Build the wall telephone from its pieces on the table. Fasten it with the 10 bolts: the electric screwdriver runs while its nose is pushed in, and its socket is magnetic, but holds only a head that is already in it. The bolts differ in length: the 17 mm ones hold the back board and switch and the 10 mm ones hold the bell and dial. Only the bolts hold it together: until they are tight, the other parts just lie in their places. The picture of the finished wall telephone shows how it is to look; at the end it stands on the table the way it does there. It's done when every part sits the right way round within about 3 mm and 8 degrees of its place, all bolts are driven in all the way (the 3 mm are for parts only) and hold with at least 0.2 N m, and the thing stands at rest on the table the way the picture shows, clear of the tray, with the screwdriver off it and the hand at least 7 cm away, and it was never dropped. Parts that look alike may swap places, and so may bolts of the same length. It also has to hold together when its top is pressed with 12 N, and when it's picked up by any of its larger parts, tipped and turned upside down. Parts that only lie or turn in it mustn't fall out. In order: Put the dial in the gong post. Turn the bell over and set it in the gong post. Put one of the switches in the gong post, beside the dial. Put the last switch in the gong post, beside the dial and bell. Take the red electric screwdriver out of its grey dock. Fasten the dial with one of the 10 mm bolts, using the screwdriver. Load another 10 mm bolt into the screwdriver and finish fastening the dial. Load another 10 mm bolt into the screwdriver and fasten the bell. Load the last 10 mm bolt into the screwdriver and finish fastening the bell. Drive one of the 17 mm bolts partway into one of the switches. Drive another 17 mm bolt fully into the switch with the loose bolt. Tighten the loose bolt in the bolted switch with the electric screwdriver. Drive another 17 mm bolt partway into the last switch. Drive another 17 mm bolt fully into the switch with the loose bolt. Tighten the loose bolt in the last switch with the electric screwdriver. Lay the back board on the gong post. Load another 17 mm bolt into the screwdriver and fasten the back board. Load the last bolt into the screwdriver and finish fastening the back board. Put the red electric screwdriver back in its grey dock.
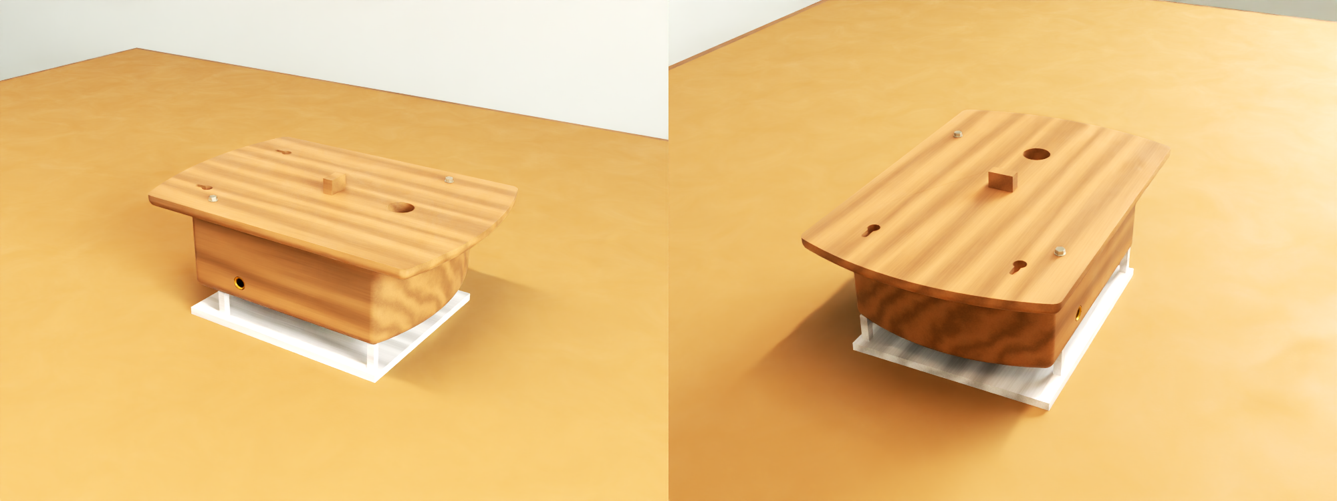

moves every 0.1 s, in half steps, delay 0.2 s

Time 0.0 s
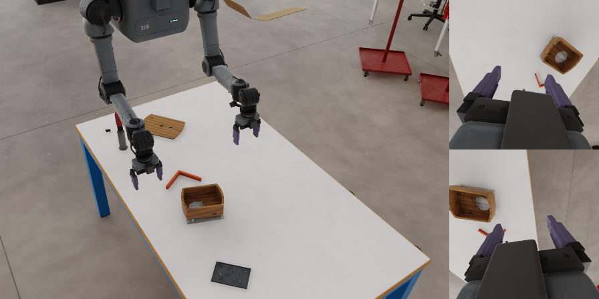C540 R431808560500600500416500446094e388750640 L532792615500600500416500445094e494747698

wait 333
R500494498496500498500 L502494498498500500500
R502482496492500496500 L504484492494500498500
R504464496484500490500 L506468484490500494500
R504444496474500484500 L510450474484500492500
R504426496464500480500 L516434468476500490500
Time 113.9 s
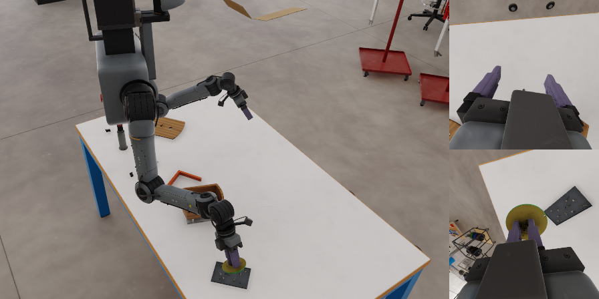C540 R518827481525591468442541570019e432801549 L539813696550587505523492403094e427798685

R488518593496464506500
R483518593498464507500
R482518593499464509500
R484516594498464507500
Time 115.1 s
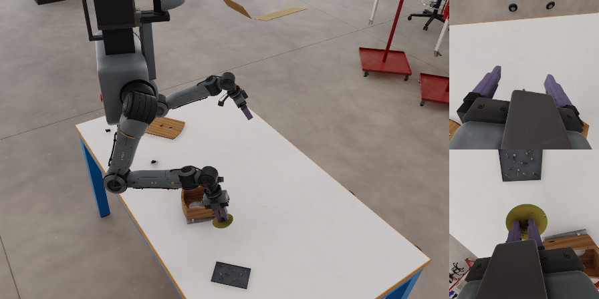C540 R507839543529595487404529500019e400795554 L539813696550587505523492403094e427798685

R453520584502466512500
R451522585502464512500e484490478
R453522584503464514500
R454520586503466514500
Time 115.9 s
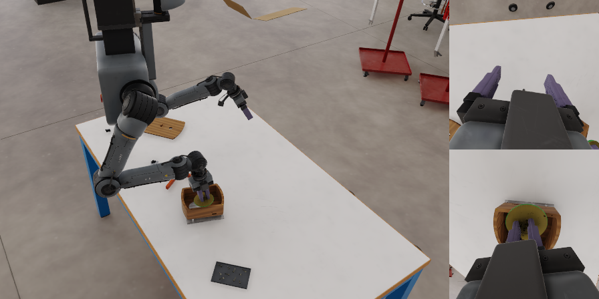C540 R486847581512599501414511450019e396792544 L539813696550587505523492403094e428798685

R485508529502488506500
R492504513501494502500
hold
R500500500500500500500
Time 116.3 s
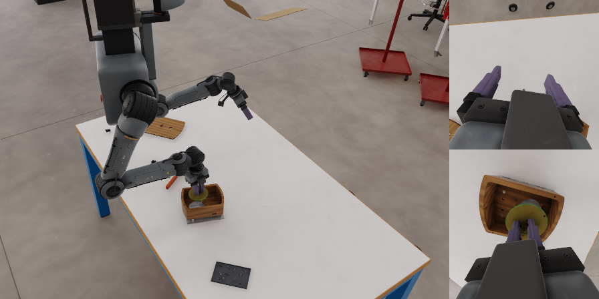C540 R481850590507600503421507440019e398793544 L539813696550587505523492403094e428798685

hold
hold
hold
hold
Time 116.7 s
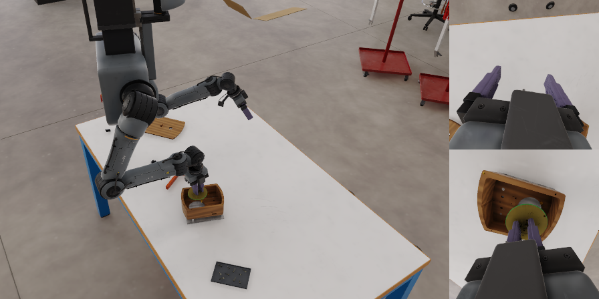C540 R480850590507600503421507440019e398793544 L539813696550587505523492403094e428798685

hold
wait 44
R500504500
R499510498
R499522498
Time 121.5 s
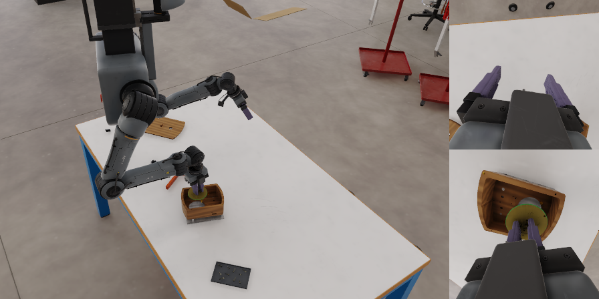C540 R481850590507600503421507440019e398793544 L539813696550587505523492403094e428798685

R497534497
R496542499
R496548499
R497546499
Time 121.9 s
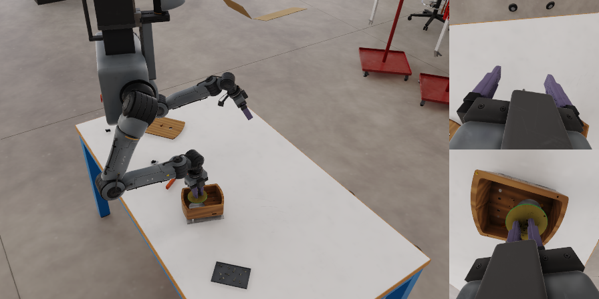C540 R480857590507600503421507439019e399793542 L539813696550587505523492403094e428798685

R497540499
R497530499501498502500
R499518498
R500508500500500500500
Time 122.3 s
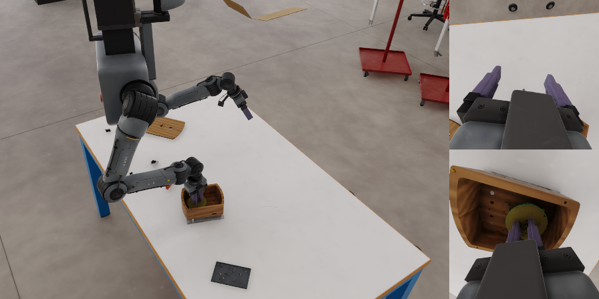C540 R479866589506600503421507439019e401793541 L539813696550587505523492403094e428798685

hold
hold
hold
hold
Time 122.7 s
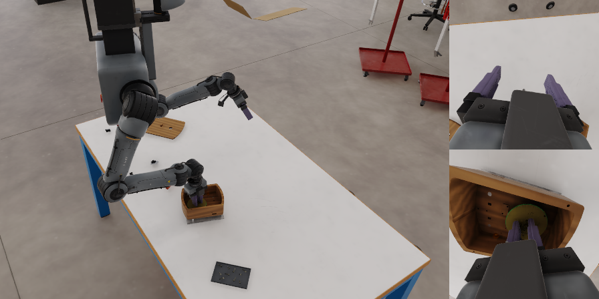C540 R479867589506600503421507439019e401793540 L539813696550587505523492403094e428798685

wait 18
R503504501
R503506503
R503506501
R502504499
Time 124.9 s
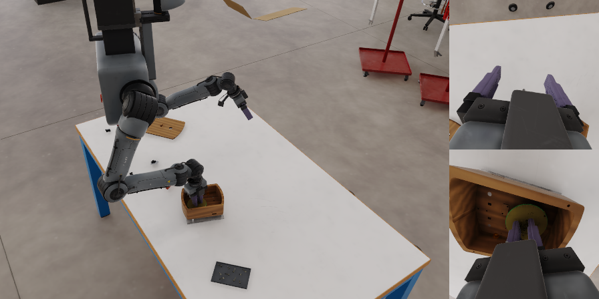C540 R480868589506600503421507439019e402793541 L539813696550587505523492403094e428798685

hold
R500500500
R497500499
R496500499
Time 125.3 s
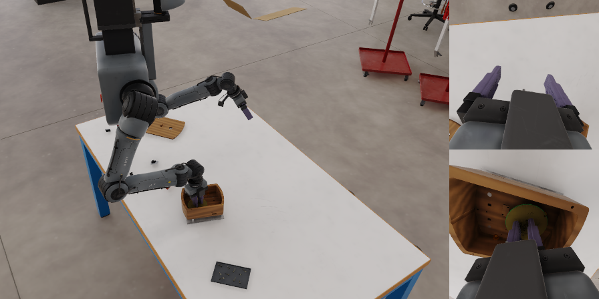C540 R480869590506600503421507439019e402794541 L539813696550587505523492403094e428798685

R496500499
hold
R498500501501500502500
R498502501499500504500
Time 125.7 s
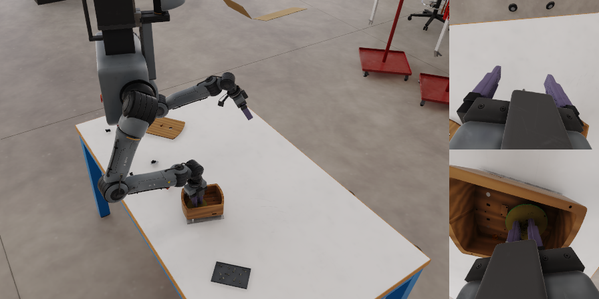C540 R479869589506600503421507439019e402793540 L539813696550587505523492403094e428798685

R500502500498500507500
R501504502498500507500
R501504502
R501504502499500503500
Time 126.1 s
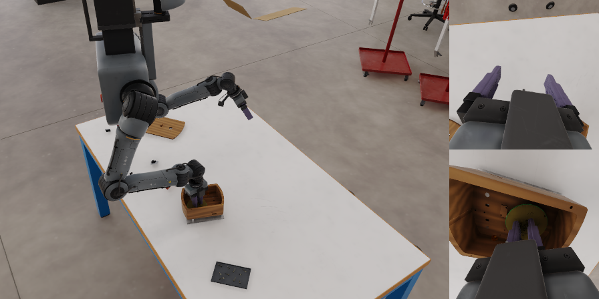C540 R479869589502600502421503439019e402794544 L539813696550587505523492403094e428798685

R500504500
R500504500
R500504500
R502504499
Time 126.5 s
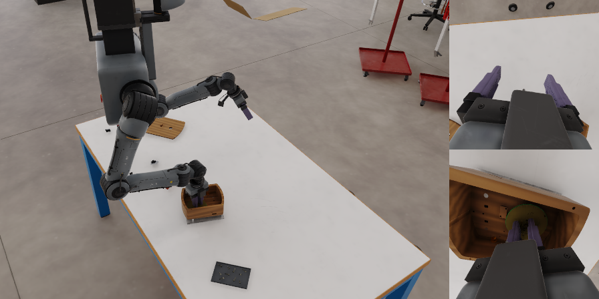C540 R479870589501600501421502439019e402795545 L539813696550587505523492403094e428798685

hold
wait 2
R500500500
R498502501
hold
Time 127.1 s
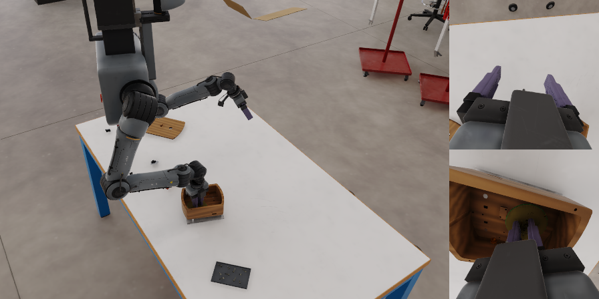C540 R480871589501600501421502439019e403795545 L539813696550587505523492403094e428798685

R499500503
hold
R501500502
hold
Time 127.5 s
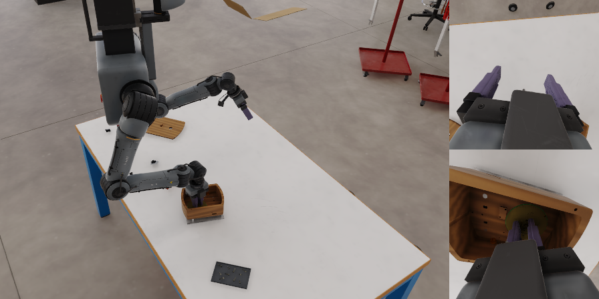C540 R479871589501600501421502439019e403795544 L539813696550587505523492403094e428798685

hold
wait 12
R501498502502500499514
R501498502502500499511
R501500502500500500500
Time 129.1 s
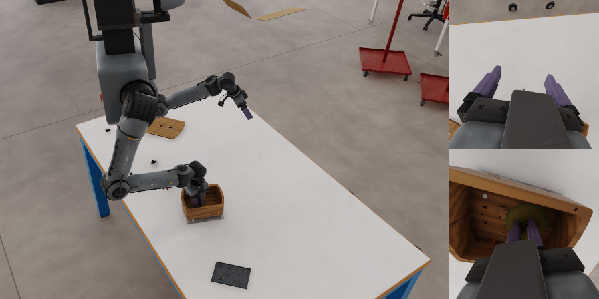C540 R480871589501600501421502439019e402795545 L539813696550587505523492403094e428798685

hold
hold
hold
hold
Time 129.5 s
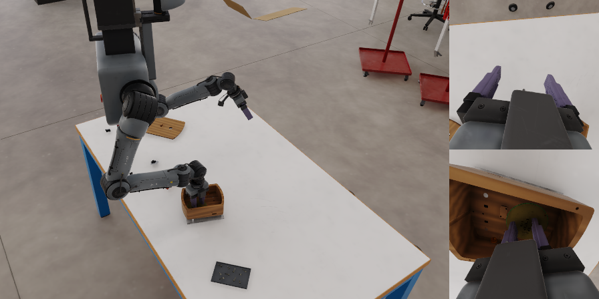C540 R480871590501600501421502439033e403795545 L539813696550587505523492403094e428798685

R500496500
R500492500
R500480500
R499466498
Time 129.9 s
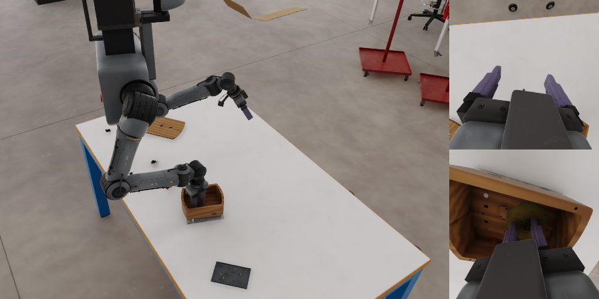C540 R480870590501600501421502439030e402795545 L539813696550587505523492403094e428798685

R497448499
R498434501
R501432502e483496525
R500436500
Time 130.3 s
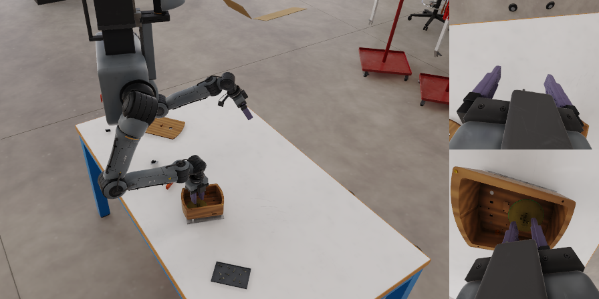C540 R479859589501600502421502439030e399794546 L539813696550587505523492403094e428798685

R499446498
R499462498
R502478499
hold
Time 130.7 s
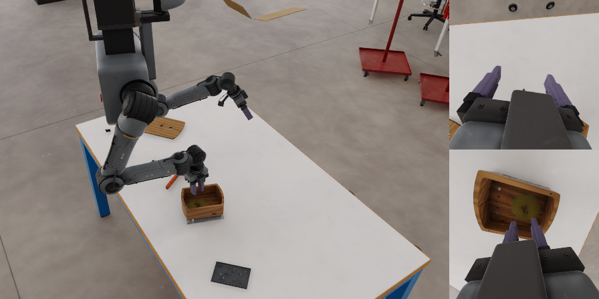C540 R479847589501600501421502439030e396793551 L539813696550587505523492403094e427798685

hold
hold
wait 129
B497504500
B490512500
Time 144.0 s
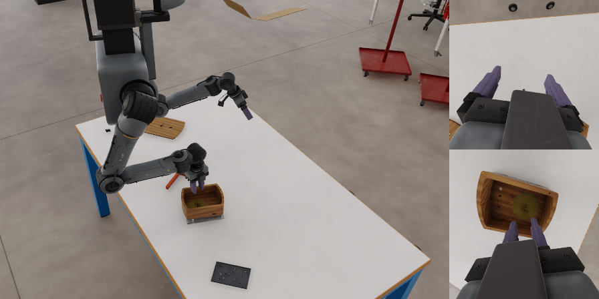C540 R480846589501600501421502439030e397793552 L539813696550587505523492403094e427798685

B482520500
B476527500
B471534499
B466540499
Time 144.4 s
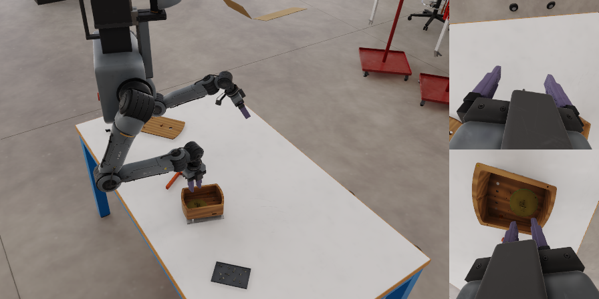C540 R473846594501600501421502439030e388793558 L532813701550587505523492403094e419798692

B462544499
B459547500
B457548500
B457548499
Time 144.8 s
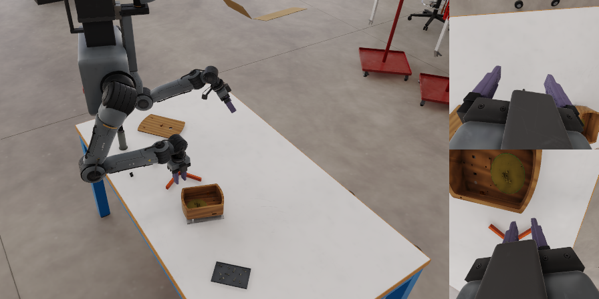C540 R453846608501600501420502439030e367793573 L512813714550587505523492403094e398798706

B458548499
B461546500
B464542500
B468537499
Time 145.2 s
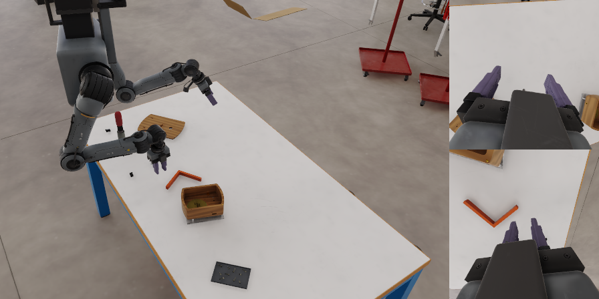C540 R429846624501600501420502439030e343793589 L488813730550587504522492403094e375798722

B473531499
B479524500
B485517500
B492509500
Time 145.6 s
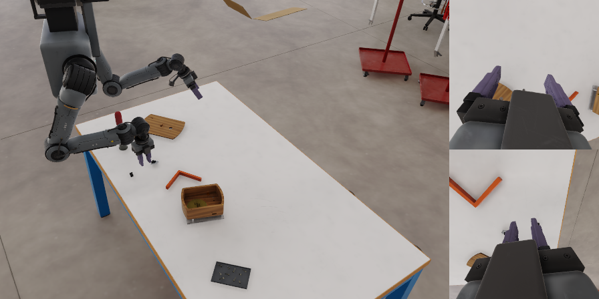C540 R412846636501600501420502440030e328793599 L471813742550587504522492403094e359798733

hold
hold
hold
hold
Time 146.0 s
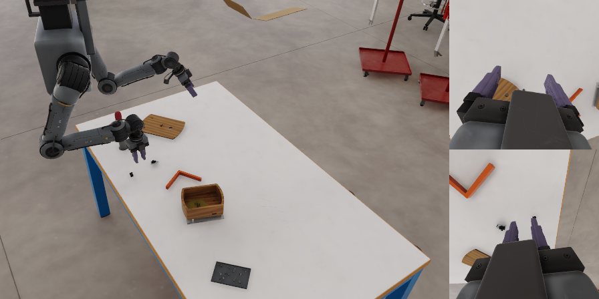C540 R408846638501600501420502440030e325793601 L468813745550587504522492403094e357798735

hold
hold
hold
hold
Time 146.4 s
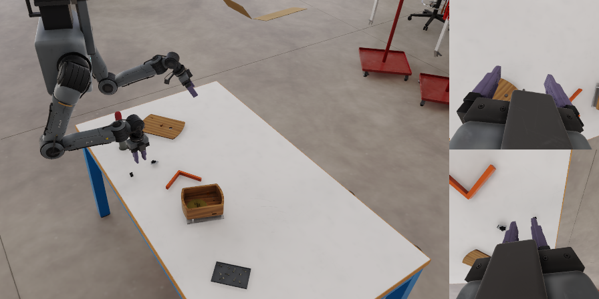C540 R408846638501600501420502440030e325793601 L468813744550587504522492403094e357798735

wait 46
R500500500500500500508
R503506508
R507514514500498500515
R516524528500496500500
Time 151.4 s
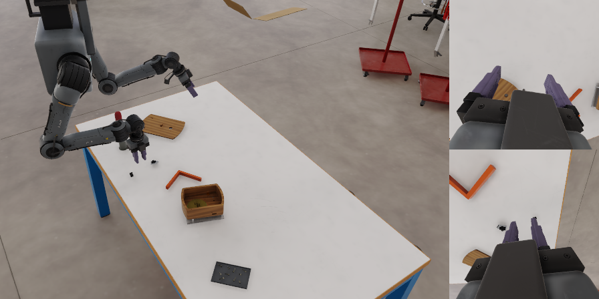C540 R409846639501600501420502440030e326794601 L468813744550587504522492403094e357798735

R523532541500494500510
R527540552500492500500
R530546560500490500508
R533546563500490500500
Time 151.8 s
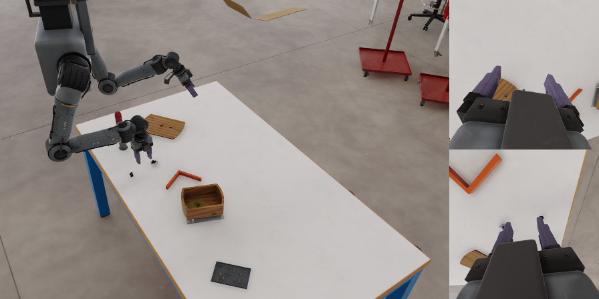C540 R413853647501600501423501436052e335797600 L468813744550587504522492403094e357798735

R532544561501492502500
R528540556501492502500
R524534551500494500500
R517526536500496500500
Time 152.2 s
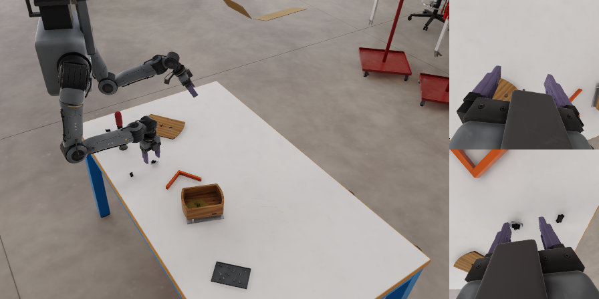C540 R420863661500600500428500431060e350801605 L468813745550587505522492403094e357798735

R512516521502496499500
R506508511
hold
hold
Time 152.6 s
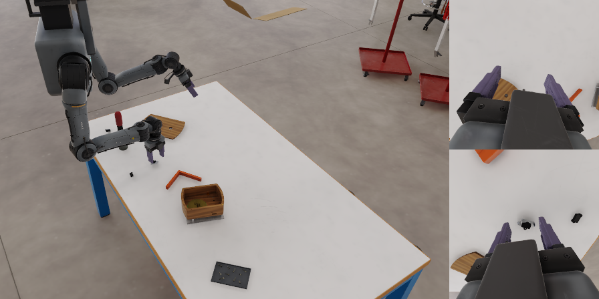C540 R423868666500600501430501429060e355802607 L468813744550587504522492403094e357798735

hold
hold
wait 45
R500500500500504500496
R496500501500512500500
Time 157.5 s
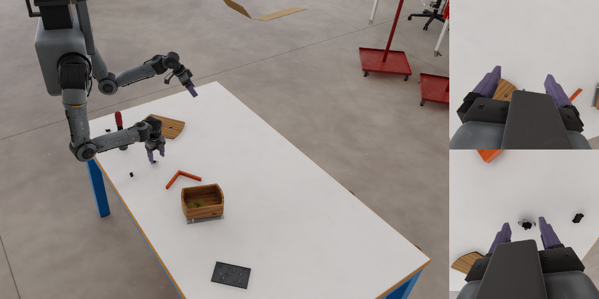C540 R423868666500600501430501429060e355802607 L468813744550587504522492403094e357798735

R492498501500522500493
R490498501501532502500
R490498501501540502497
R488498502501542502500
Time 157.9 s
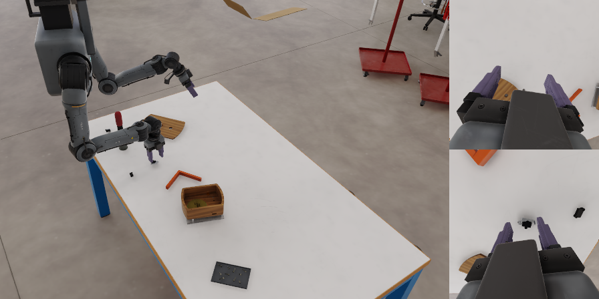C540 R422867666500600501419500441053e354801607 L468813744550587504522492403094e357798735

R488498502500540500500
R491498503500530500500
R494500500500520500500
R496500501
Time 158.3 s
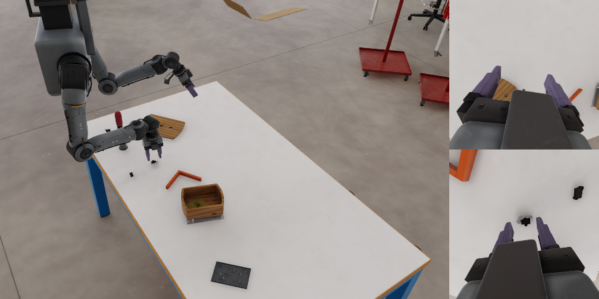C540 R419867667499600502406500467050e353801606 L468813744550587504522492403094e357798735

hold
hold
hold
hold
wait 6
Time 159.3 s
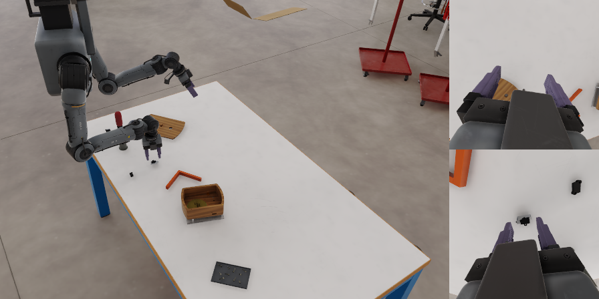C540 R419867667500600502404500471050e352801606 L468813744550587504522492403094e357798735

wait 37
R500510500500502500500
R498524501
R498530501499502498500
R501530502
R500528500
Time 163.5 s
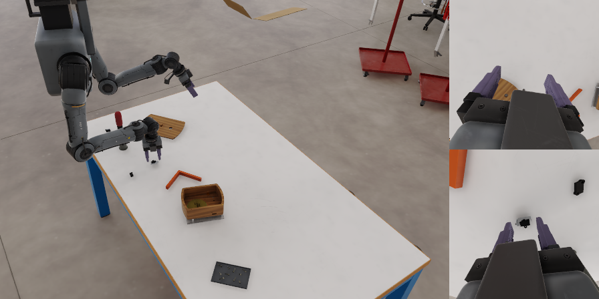C540 R419871667500600502404501472050e353801606 L468813744550587504522492403094e357798735

R498520501
R498510501
R500504500
hold
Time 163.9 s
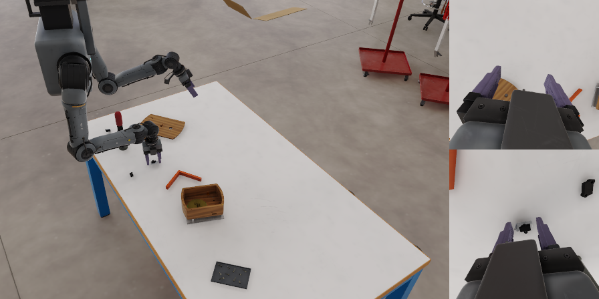C540 R418876667500600501404501472050e353801606 L468813744550587504522492403094e357798735

hold
R500500500
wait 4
R500500500500500500460
R500500500500500500460
R500500500500500500460
hold
R500500500500500500460
R500500500500500500490
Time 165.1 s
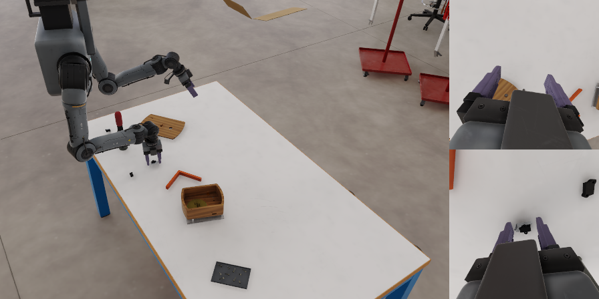C540 R419876667501600501404501472036e354801606 L468813744550587504522492403094e357798735

R500500500500500500490
R500500500500500500490
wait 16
R500498500
R500492500
R500482500
R500470500
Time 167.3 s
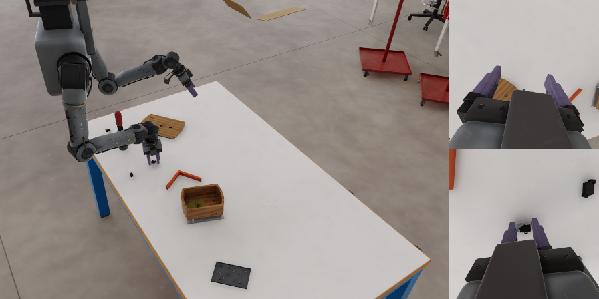C540 R419875667501600501404501472034e353801606 L468813744550587504522492403094e357798735

R501456502
R500442500
R500432500
R500426500
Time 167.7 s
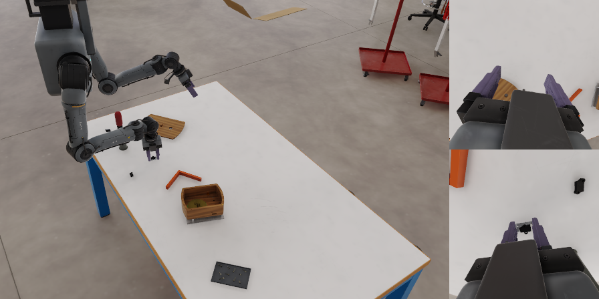C540 R419865667501600502404501472034e353801605 L468813744550587504522492403094e357798735

R500426500e498500505
R500432500
R498444501
R500460500
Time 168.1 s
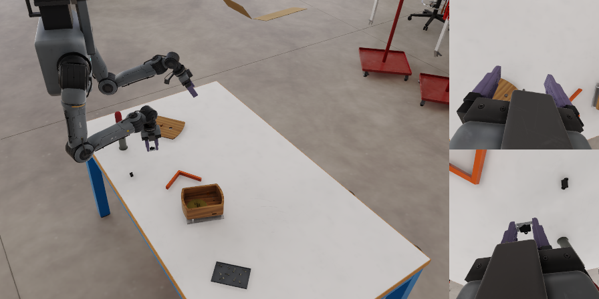C540 R418849667501600502404501472034e352801605 L468813744550587504522492403094e357798735

R500476500
R500490500
hold
hold
